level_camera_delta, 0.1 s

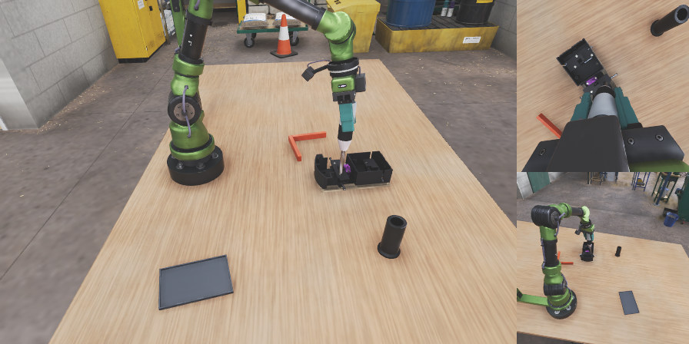R 206 388 709, 17 97 -15, -32 -9 -94, 39. Camera 579, -3 60 80, 100 5 0

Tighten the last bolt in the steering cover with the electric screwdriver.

R499504500500500500491
